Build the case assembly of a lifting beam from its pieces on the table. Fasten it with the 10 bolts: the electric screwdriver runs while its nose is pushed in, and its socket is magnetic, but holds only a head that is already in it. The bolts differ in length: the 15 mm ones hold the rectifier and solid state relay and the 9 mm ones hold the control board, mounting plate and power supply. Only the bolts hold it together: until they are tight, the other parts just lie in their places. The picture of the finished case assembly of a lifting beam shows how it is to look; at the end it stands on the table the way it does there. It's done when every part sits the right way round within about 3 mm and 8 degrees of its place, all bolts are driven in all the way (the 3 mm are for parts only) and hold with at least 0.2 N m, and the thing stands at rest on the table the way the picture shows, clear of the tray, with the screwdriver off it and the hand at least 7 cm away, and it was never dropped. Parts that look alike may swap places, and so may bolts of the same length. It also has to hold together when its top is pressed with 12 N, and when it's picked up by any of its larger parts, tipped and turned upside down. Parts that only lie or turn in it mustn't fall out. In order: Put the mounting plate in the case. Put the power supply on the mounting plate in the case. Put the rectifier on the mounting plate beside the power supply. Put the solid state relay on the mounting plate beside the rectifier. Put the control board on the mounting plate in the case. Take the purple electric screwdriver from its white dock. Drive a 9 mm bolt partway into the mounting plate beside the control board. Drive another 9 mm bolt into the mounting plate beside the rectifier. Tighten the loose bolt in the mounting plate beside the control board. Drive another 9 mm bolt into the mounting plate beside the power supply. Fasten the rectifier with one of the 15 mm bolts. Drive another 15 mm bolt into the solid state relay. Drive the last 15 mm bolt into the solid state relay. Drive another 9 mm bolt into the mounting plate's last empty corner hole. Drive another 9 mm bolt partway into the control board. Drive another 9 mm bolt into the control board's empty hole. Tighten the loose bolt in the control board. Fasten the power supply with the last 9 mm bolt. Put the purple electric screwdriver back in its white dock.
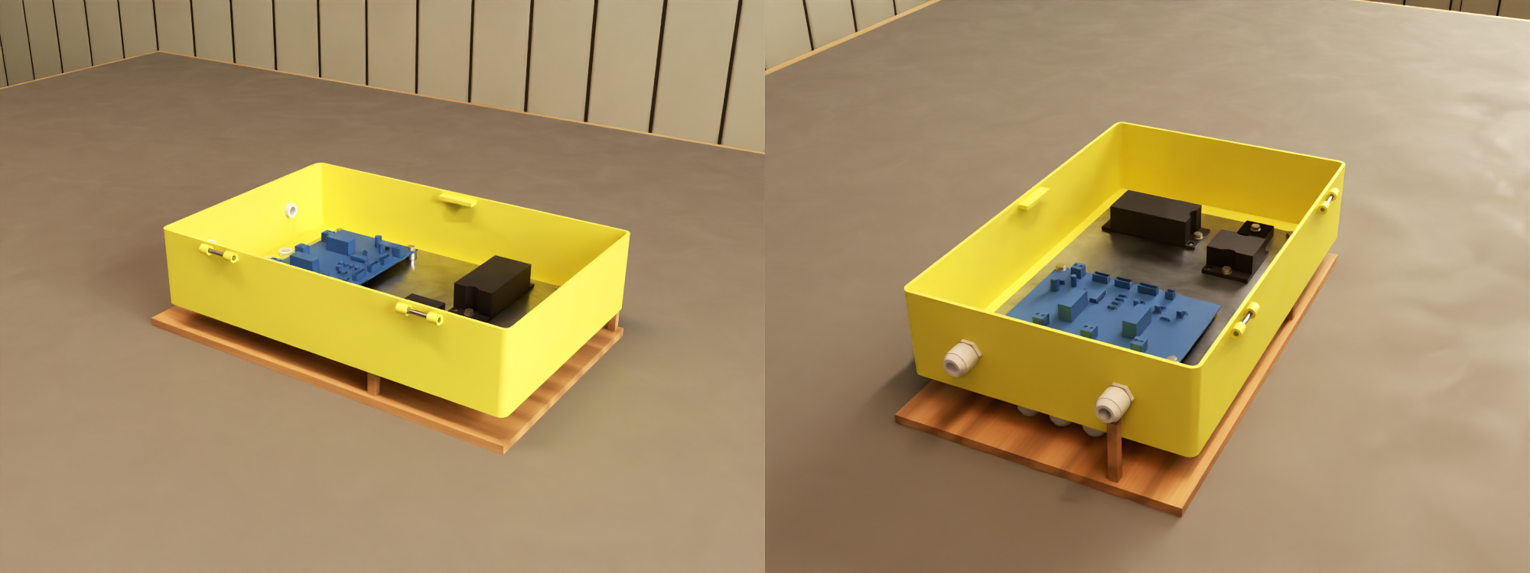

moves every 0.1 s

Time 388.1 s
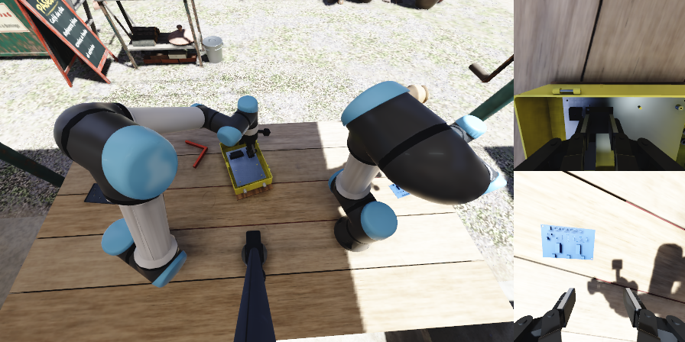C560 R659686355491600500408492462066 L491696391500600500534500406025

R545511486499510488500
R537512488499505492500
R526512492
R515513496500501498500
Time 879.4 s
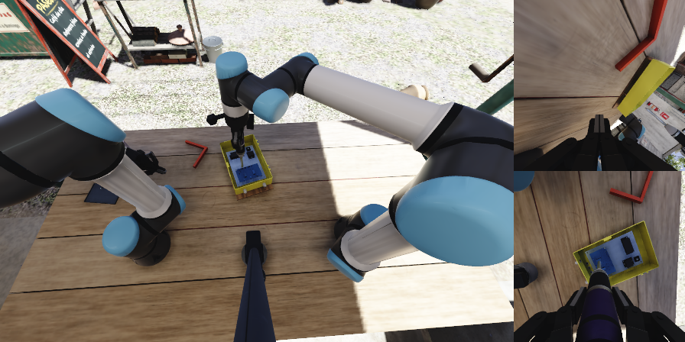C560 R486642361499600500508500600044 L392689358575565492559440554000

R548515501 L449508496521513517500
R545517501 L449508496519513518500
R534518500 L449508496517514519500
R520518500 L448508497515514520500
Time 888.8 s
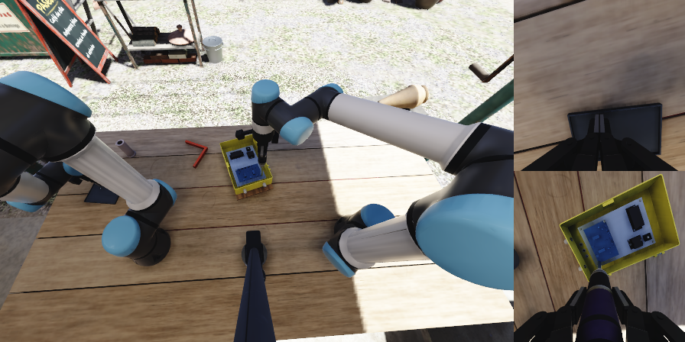C560 R505660361500600500508500600044 L314705351500600500598500480000

hold
hold
hold
hold
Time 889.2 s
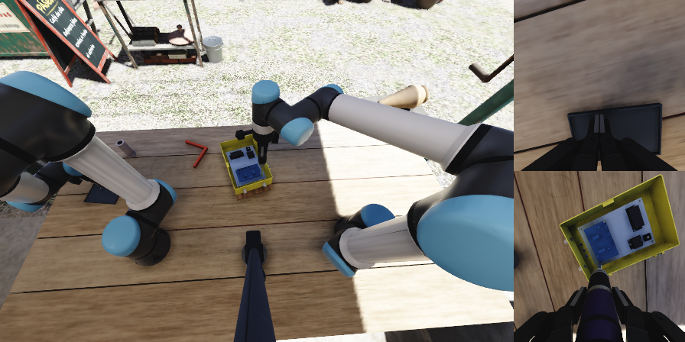C560 R505660361500600500508500600044 L314705351500600500598500480000

hold
hold
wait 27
R500501500 L500501500
R500503500 L500503500
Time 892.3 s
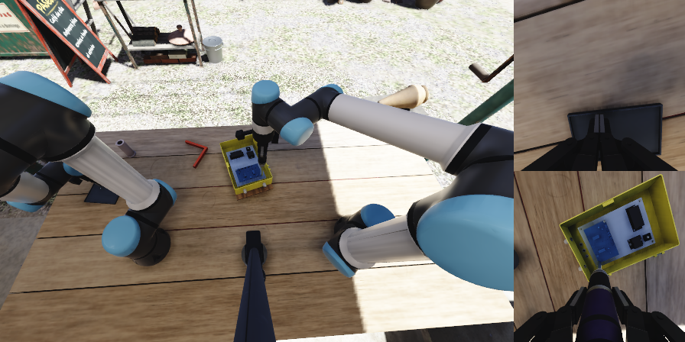C560 R505660361500600500508500600044 L314706351500600500598500480000

R500505500 L501505500
R501506500 L501505500
R501505500 L500504500
R500504500
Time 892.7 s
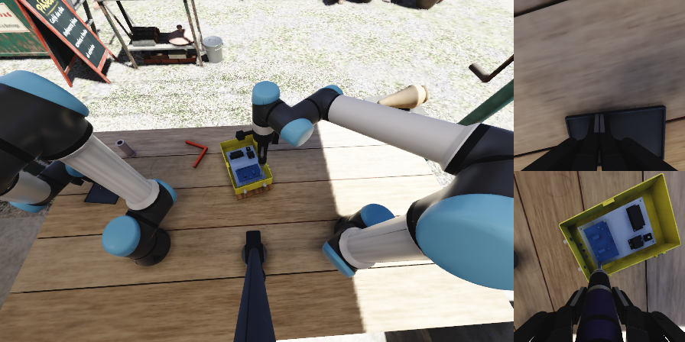C560 R505661361500600500508500600044 L314708351500600500598500480000

L500500498
L499499496
R501504500 L499500495
L499500494
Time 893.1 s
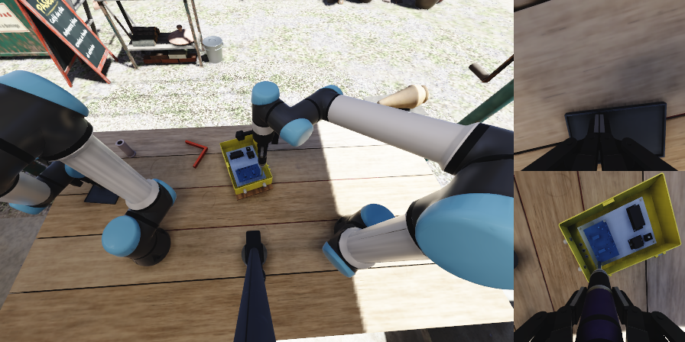C560 R505661361500600500508500600044 L314708350500600500598500480000

L499500494
L498500495
R500504500 L499497497
L500492499
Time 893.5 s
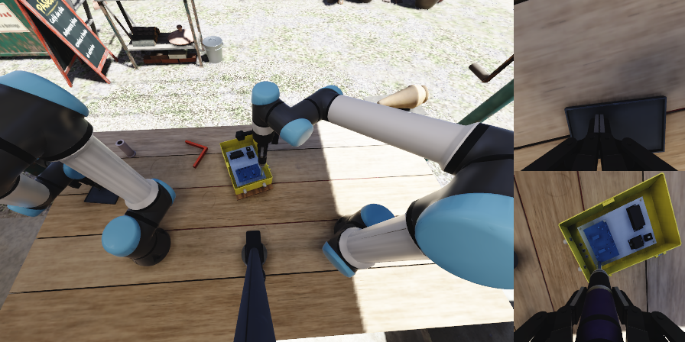C560 R505661361500600500508500600044 L314707348500600500598500480000

L500489502
L500488503
R501504500 L501492502
hold
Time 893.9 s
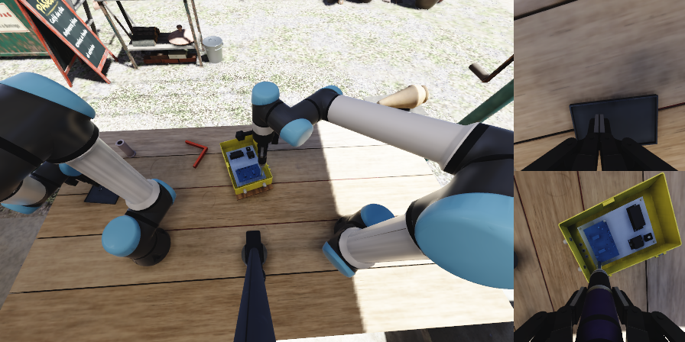C560 R505661361500600500508500600044 L314703349500600500598500480000

R500504500
hold
hold
R501504500
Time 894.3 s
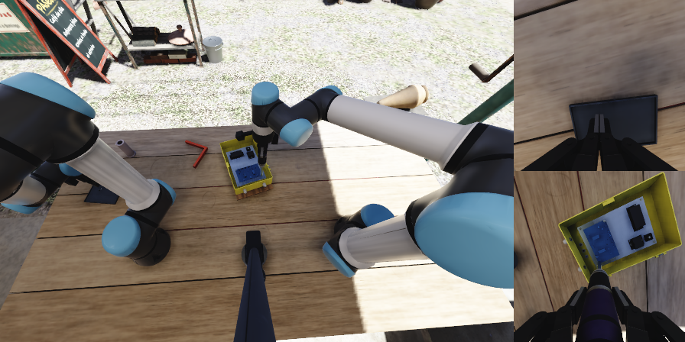C560 R505661361500600500508500600044 L314703349500600500598500480000

hold
hold
R500504500
hold
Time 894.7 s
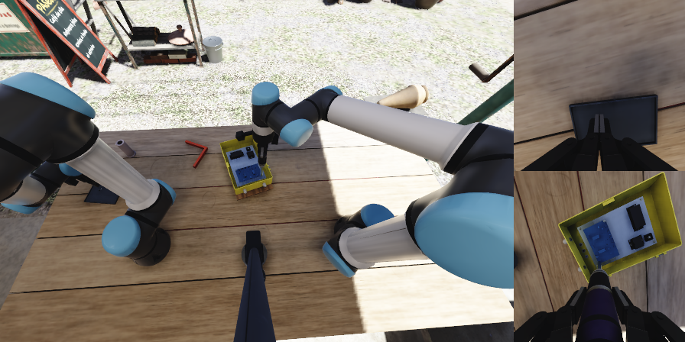C560 R505661361500600500508500600044 L314703349500600500598500480000

hold
R501504500
hold
hold
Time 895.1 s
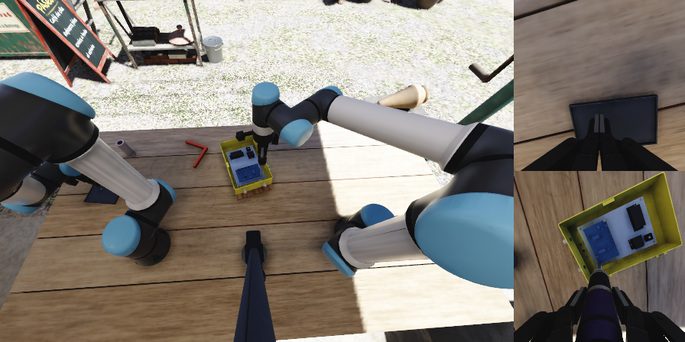C560 R505661361500600500508500600044 L314703349500600500598500480000

R500504500
hold
R501504500
hold
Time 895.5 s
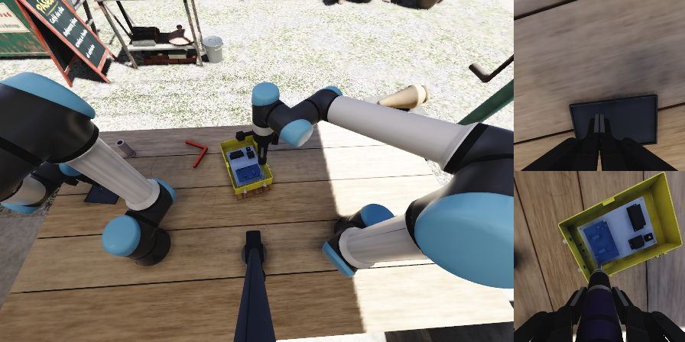C560 R505661361500600500508500600044 L314703349500600500598500480000

hold
hold
hold
hold
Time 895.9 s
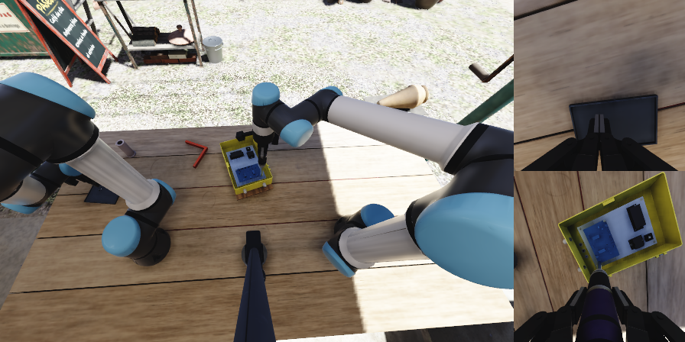C560 R505661361500600500508500600044 L314703349500600500598500480000

hold
hold
hold
hold
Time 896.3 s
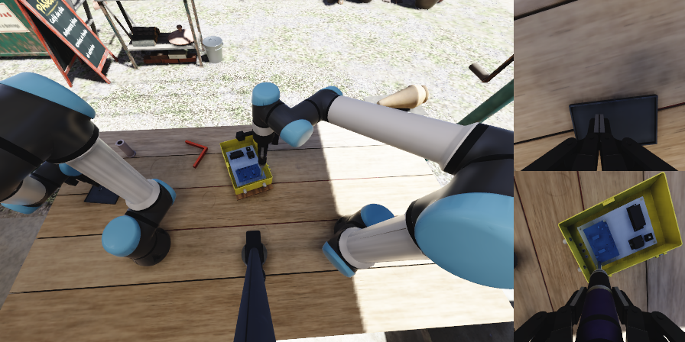C560 R505661361500600500508500600044 L314703349500600500598500480000

hold
hold
hold
hold
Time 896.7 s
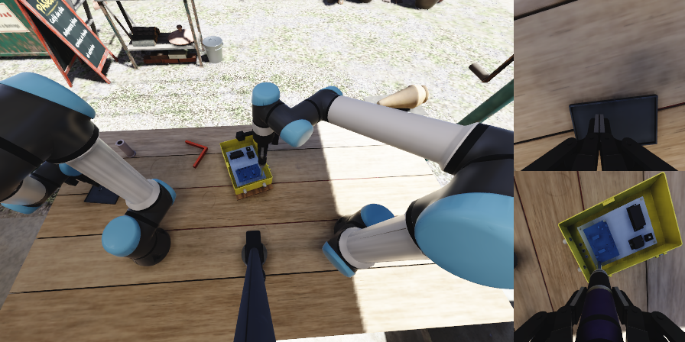C560 R505661361500600500508500600044 L314703349500600500598500480000

hold
hold
hold
hold
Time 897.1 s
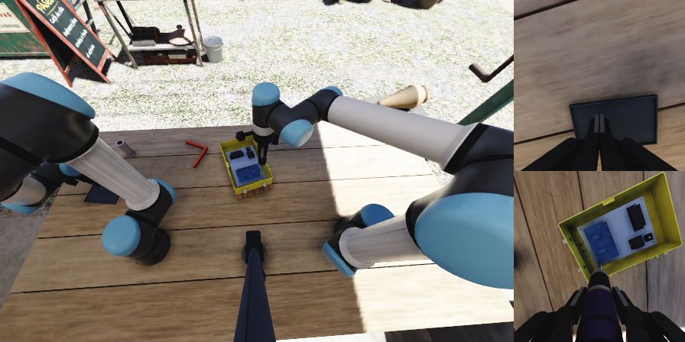C560 R505661361500600500508500600044 L314703349500600500598500480000

hold
hold
hold
hold
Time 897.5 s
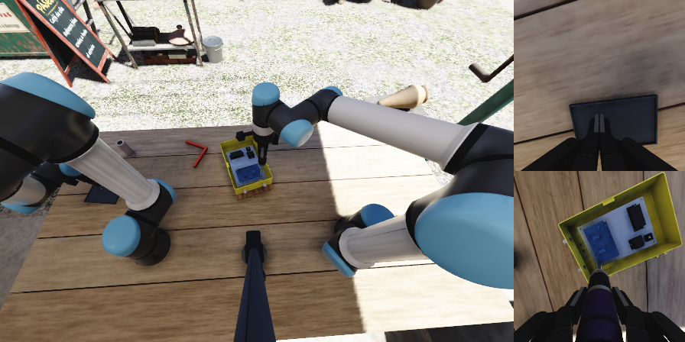C560 R505661361500600500508500600044 L314703349500600500598500480000

hold
hold
hold
hold
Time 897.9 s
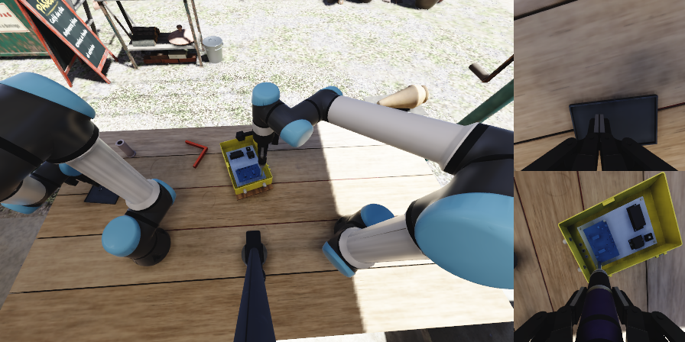C560 R505661361500600500508500600044 L314703349500600500598500480000

R500499500
R500492500
R496487500
R490482501
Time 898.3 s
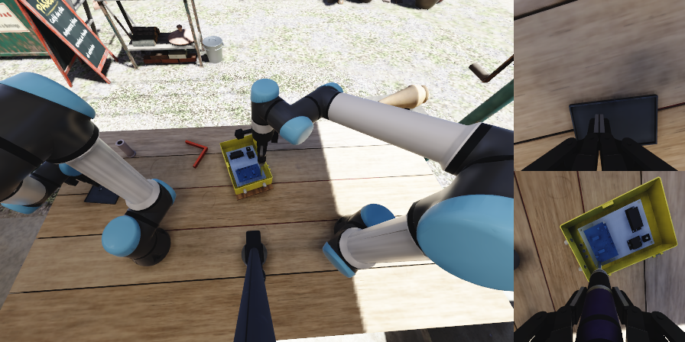C560 R504658361500600500508500600044 L314703349500600500598500480000

R480478504
R471477507
R464482507
R460489508
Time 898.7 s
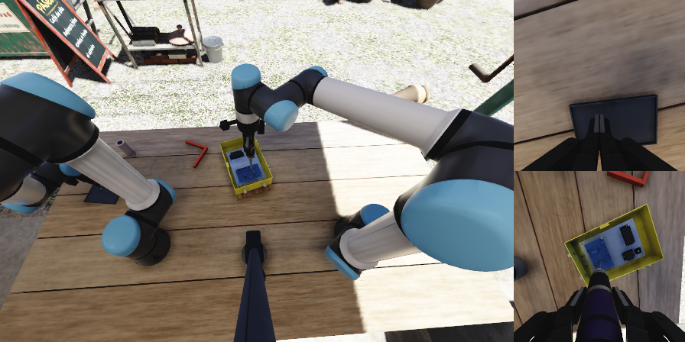C560 R490649364501600501508499600044 L314703349500600500598500480000

R461499508
R464507508
R472512506
R480513504
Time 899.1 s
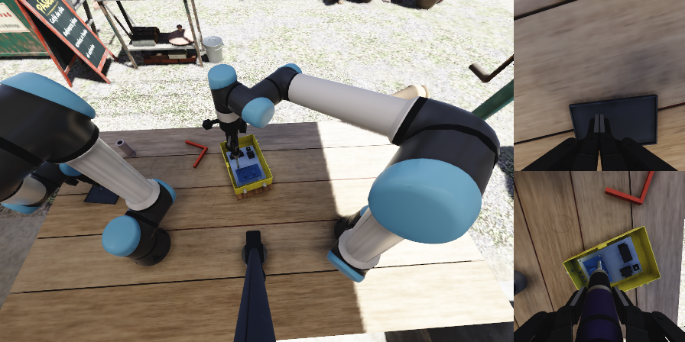C560 R476653367501600500508500600044 L314703349500600500598500480000

R489512503
R496512501
R500508500
hold
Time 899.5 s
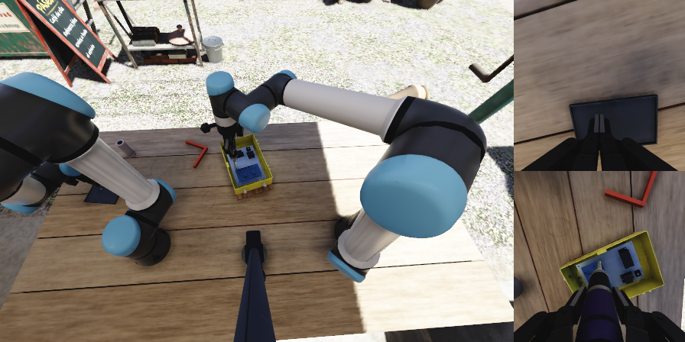C560 R474657367500600500508500600044 L314703349500600500598500480000

hold
hold
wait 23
R500500500
R500501500
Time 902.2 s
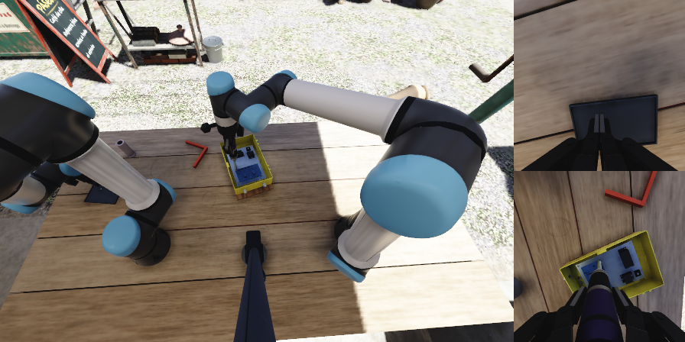C560 R475658367500600500508500600044 L314703349500600500598500480000

R500503499
R500503499
R500503500
R500502500
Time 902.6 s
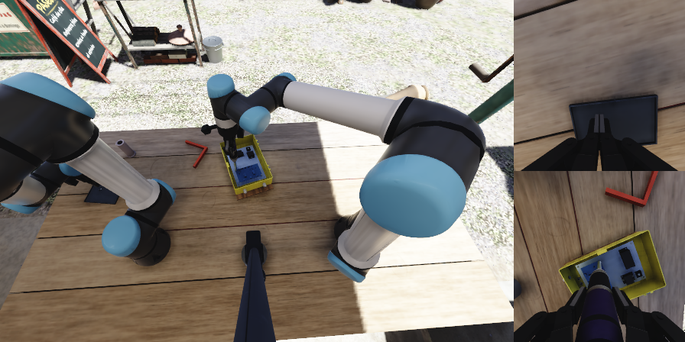C560 R475659367500600500508500600044 L314703349500600500598500480000

R500502500
R500499500
hold
hold
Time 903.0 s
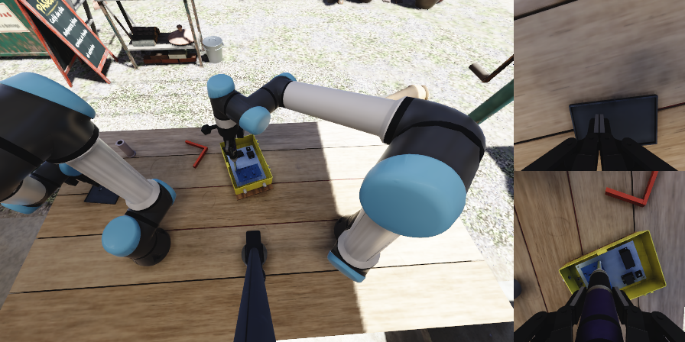C560 R475659367500600500508500600044 L314703349500600500598500480000

hold
hold
hold
hold
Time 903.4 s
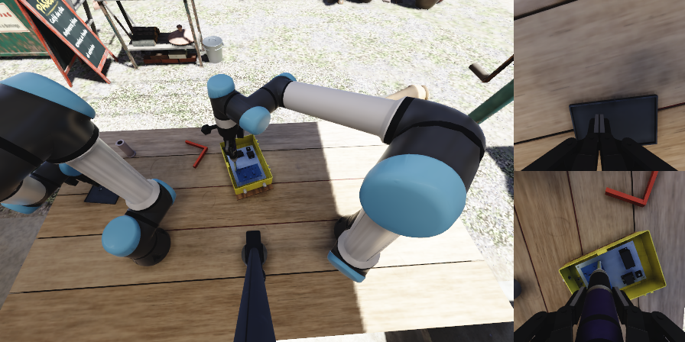C560 R475659367500600500508500600044 L314703349500600500598500480000

hold
hold
hold
hold
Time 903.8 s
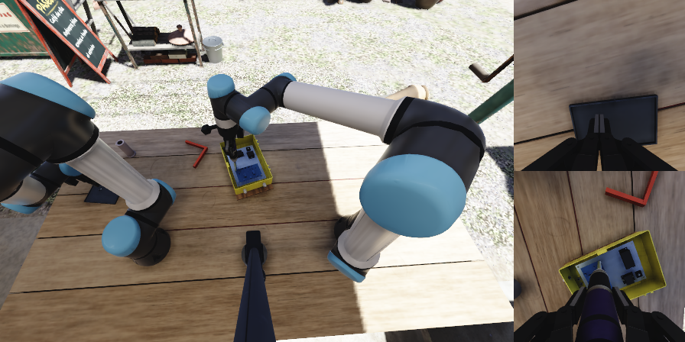C560 R475659367500600500508500600044 L314703349500600500598500480000

hold
hold
hold
hold
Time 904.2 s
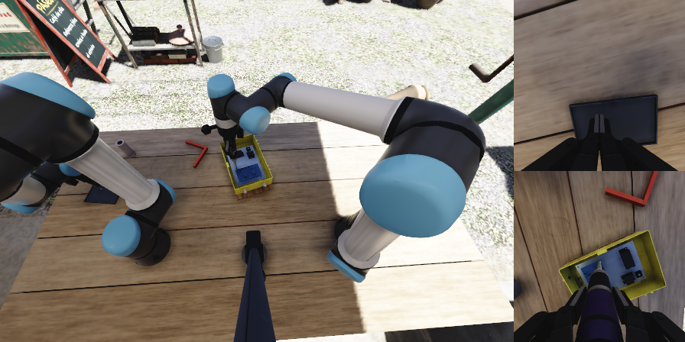C560 R475659367500600500508500600044 L314703349500600500598500480000

hold
hold
hold
hold
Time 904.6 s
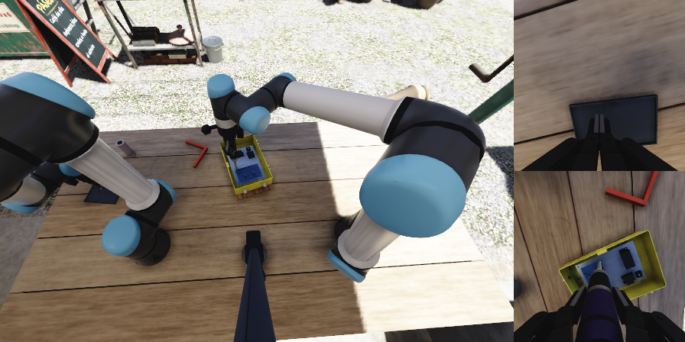C560 R475659367500600500508500600044 L314703349500600500598500480000

hold
hold
hold
hold
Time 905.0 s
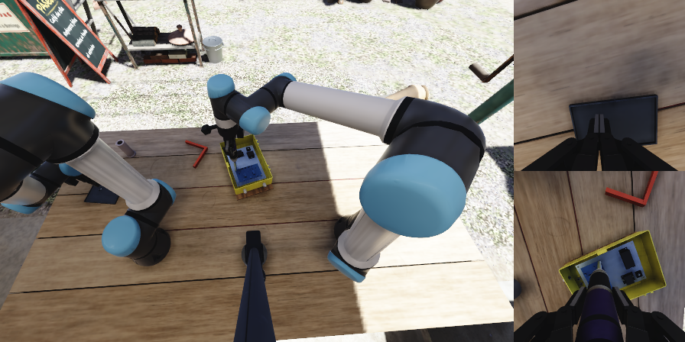C560 R475659367500600500508500600044 L314703349500600500598500480000

hold
hold
hold
hold
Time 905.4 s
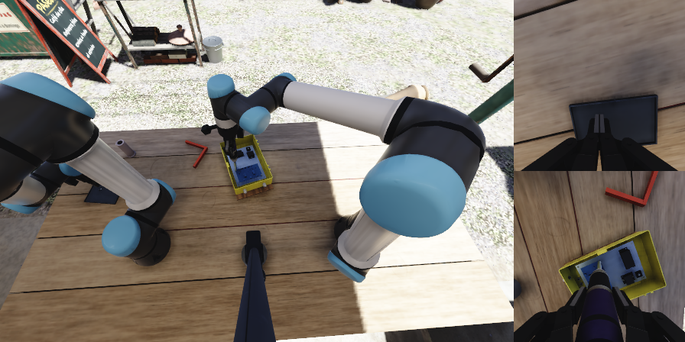C560 R475659367500600500508500600044 L314703349500600500598500480000

R499500501
hold
hold
R499500500
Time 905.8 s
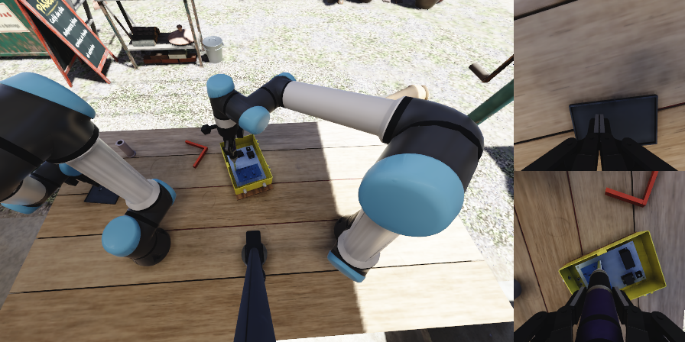C560 R474659367500600500508500600044 L314703349500600500598500480000

R499500499
hold
R501500499
R501500499
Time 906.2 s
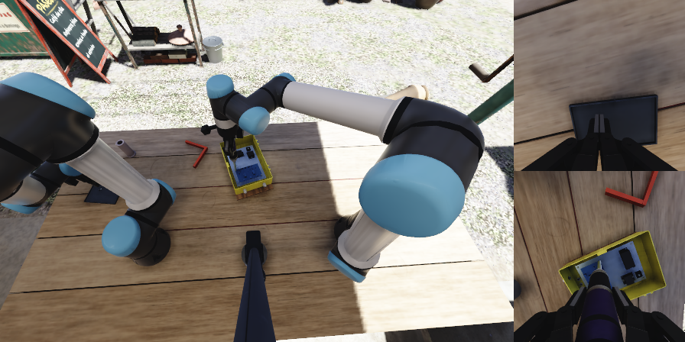C560 R474659367500600501508499600044 L314703349500600500598500480000

R501500499
R501500500499500500500
R501500501
hold
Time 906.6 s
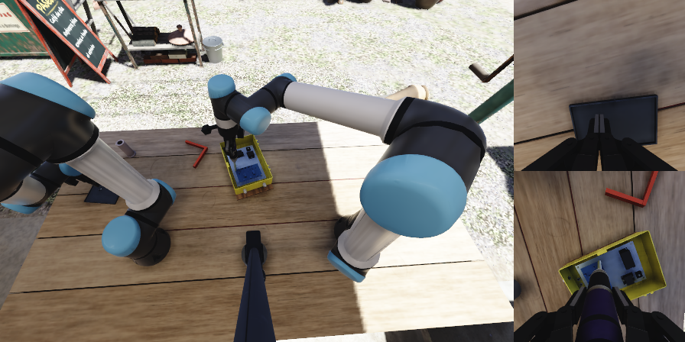C560 R475659367499600500508500600044 L314703349500600500598500480000

R500500501
R499500501
R499499500
hold
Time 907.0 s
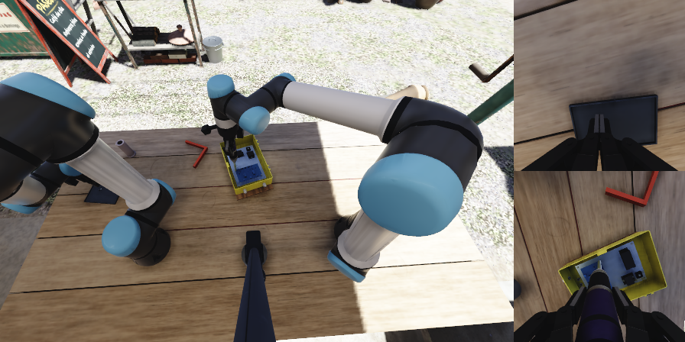C560 R474660367500600500508500600044 L314703349500600500598500480000

hold
hold
hold
hold
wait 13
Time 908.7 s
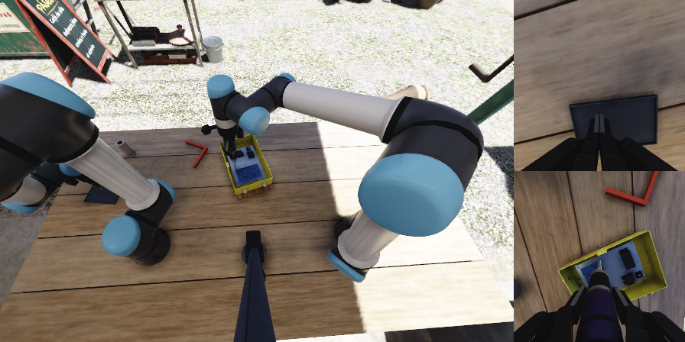C560 R474660367500600500508500600044 L314703349500600500598500480000

hold
hold
hold
hold
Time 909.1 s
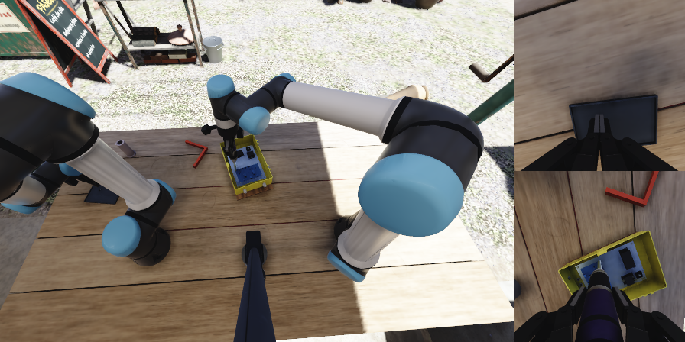C560 R474660367500600500508500600044 L314703349500600500598500480000

hold
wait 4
R500499500
R500501500
R500504500
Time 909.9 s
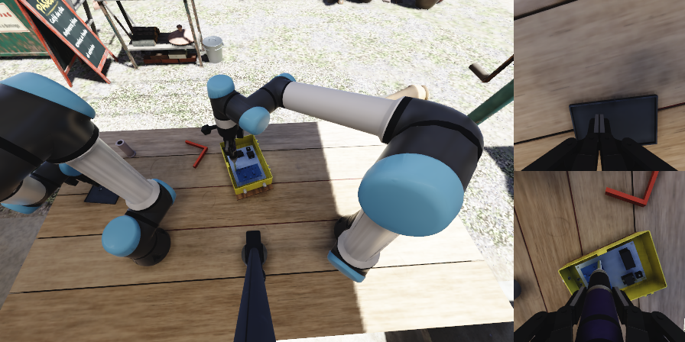C560 R474660367500600500508500600044 L314703349500600500598500480000

R501506500
R501506500
hold
hold
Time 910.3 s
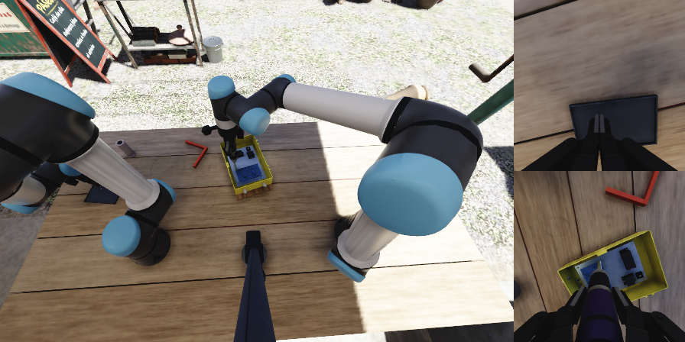C560 R474661368500600500508500600044 L314703349500600500598500480000

R500504499
hold
R500505500
hold
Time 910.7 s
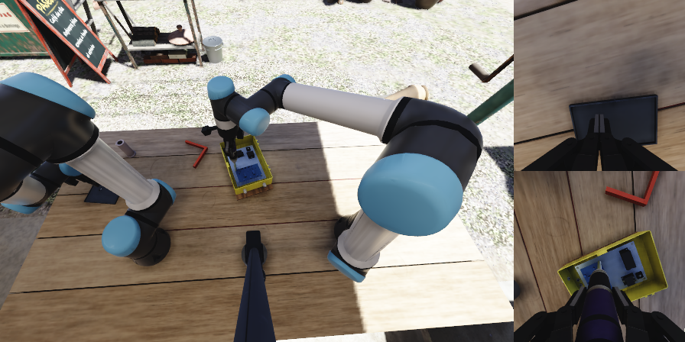C560 R474661367500600500508500600044 L314703349500600500598500480000

hold
hold
hold
hold
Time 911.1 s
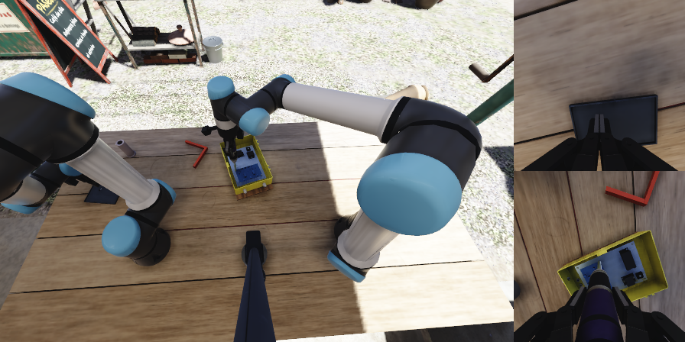C560 R474661368500600500508500600044 L314703349500600500598500480000

hold
hold
hold
hold
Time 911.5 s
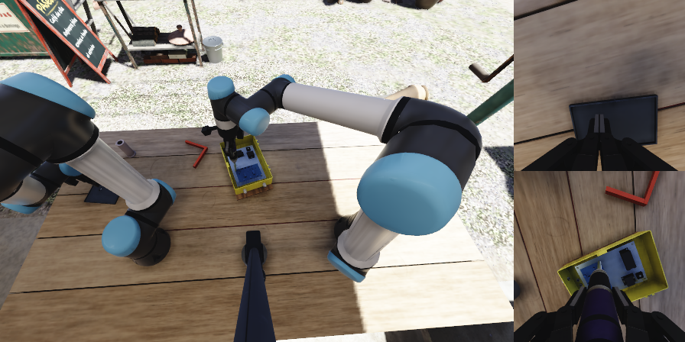C560 R474661368500600500508500600044 L314703349500600500598500480000

hold
R500504499
hold
hold
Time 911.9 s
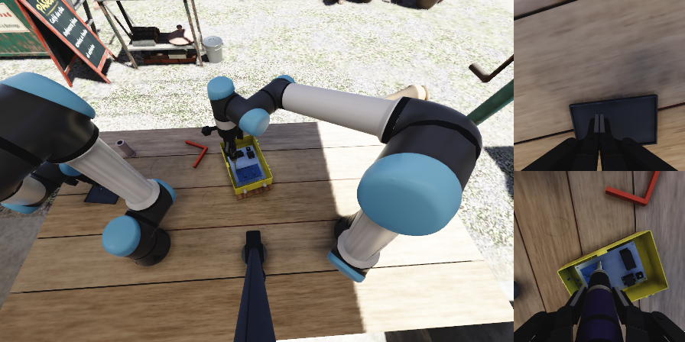C560 R474661367500600500507500600044 L314703349500600500598500480000

R501504500
hold
R500504500
hold
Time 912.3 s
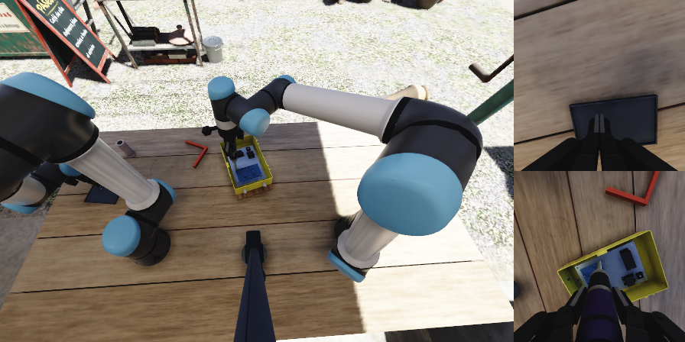C560 R474661367500600500508500600044 L314703349500600500598500480000

hold
hold
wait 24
L500500500500500500514
R500498500 L500499500500504500510
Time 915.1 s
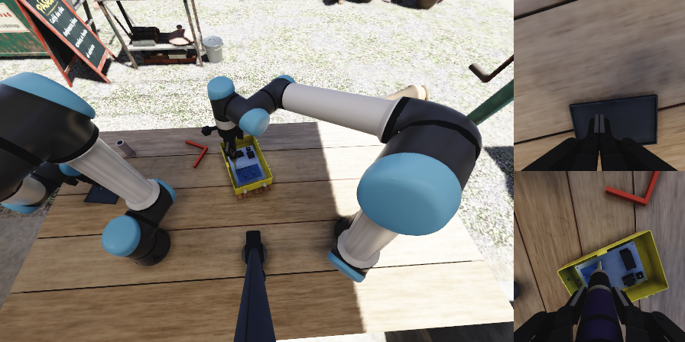C560 R474661367500600500508500600044 L314703349500600500598500480001

R500489500 L500498499500510500500
R501480500 L500497499500516500500
R501472500 L501496499500519500500
R500473500 L501497499500516500500
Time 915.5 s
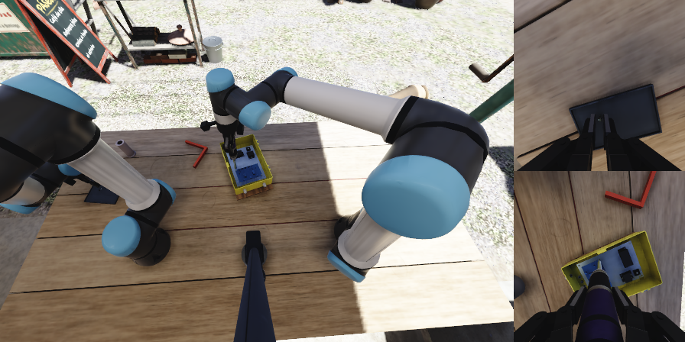C560 R475654367500600500508500600044 L314701348500600500591500460010

R500477500 L501499498500509500500
R500484500 L501504498500504500500
L501510499
L500510500
